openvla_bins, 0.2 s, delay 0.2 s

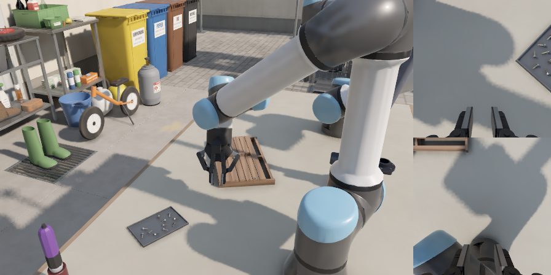R 389 -249 1375, 2 88 47, -8 -46 88, 30. L 33 119 1043, -4 100 8, -99 -5 12, 22. Camera 1454, -2 -88 -47

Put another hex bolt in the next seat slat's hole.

128 128 128 128 128 128 90 109 135 119 103 133 135 66
